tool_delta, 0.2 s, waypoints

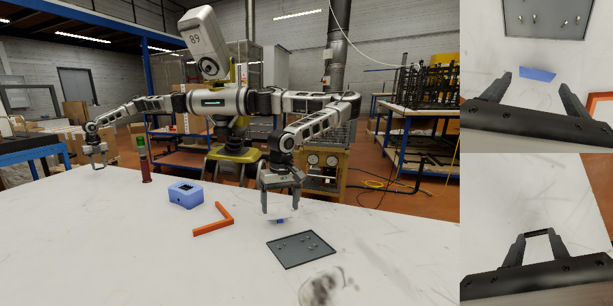R -709 352 1072, 1 100 0, 73 -1 68, 42. L 138 351 587, 0 100 1, -99 0 -15, 88. Base. Camera 406, -1 28 96, 100 5 0

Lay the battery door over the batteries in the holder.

R458481496499500509490 L501500499500500500499 B499500500
